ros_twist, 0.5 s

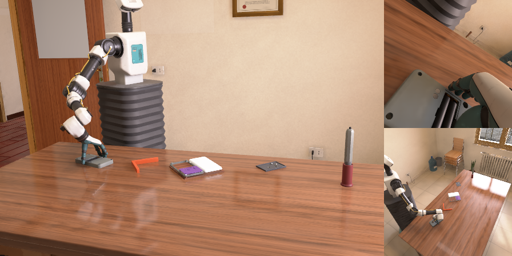R 283 -498 20, -1 1 -100, -14 99 1, 96, tips 15 -12 123, 21 106 124, 4 106 125, -12 107 122, -28 103 103. Base. Camera 1992 -1517 653, -68 69 -25, 72 70 -4

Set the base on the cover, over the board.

twist: {linear: {x: 0.000, y: 0.000, z: -0.006}, angular: {x: 0.00, y: 0.00, z: 0.00}}
gripper: {position: 0.096}
thumb: {thumb_x: 0.000, thumb_y: 0.000, thumb_z: 0.000}
index: {index_x: 0.000, index_y: 0.000, index_z: 0.000}
middle: {middle_x: 0.000, middle_y: 0.000, middle_z: 0.000}
ring: {ring_x: 0.000, ring_y: 0.000, ring_z: 0.000}
little: {little_x: 0.000, little_y: 0.000, little_z: 0.000}
cmd_vel: {linear: {x: 0.000, y: 0.000}, angular: {z: 0.000}}
